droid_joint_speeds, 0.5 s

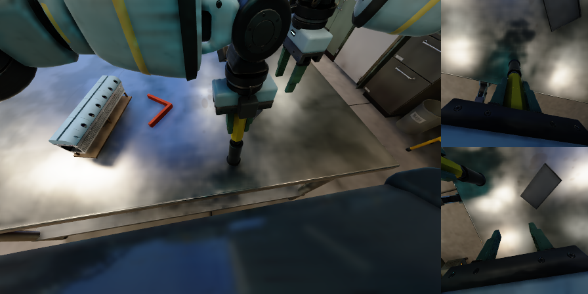R joints 135 45 -87 97 -79 100 -37, 530 -242 974, 0 0 -100, 100 0 0, 60. L joints 140 -1 -96 90 108 -84 89, 426 -93 931, -1 0 -100, 0 -100 0, 30. Torso joints 331. Base. Camera 206 -11 1216, 51 -9 -85, -17 -99 0

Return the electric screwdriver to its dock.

[0.00, 0.00, 0.00, 0.00, 0.00, 0.00, 0.00, 0.46, -0.02, 0.00, -0.01, 0.00, -0.02, 0.01, 0.00, 1.00, 0.000, 0.000, 0.000, 0.000]
